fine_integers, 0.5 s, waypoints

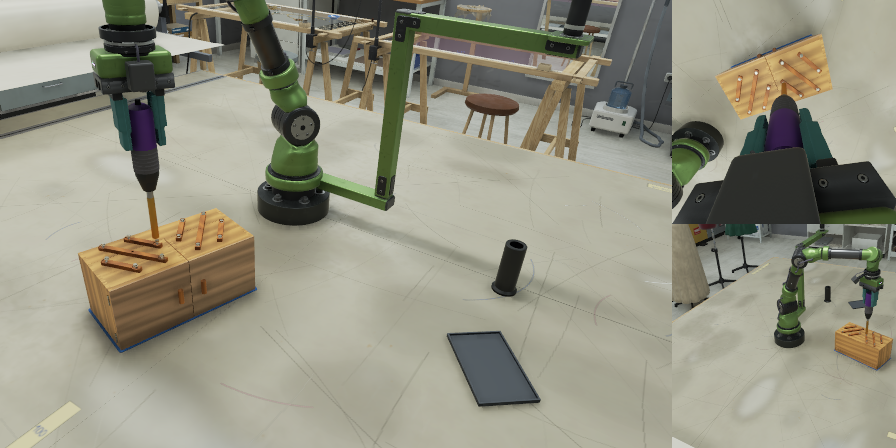R 418 21 1065, 1 2 -100, 90 -43 0, 37. Camera 879 607 1348, -75 -42 -51, -52 85 6
41821,2139,106536,-26435,-16777,-307,3679

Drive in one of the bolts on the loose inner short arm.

41845,2155,106330,-26441,-16770,-299,2683
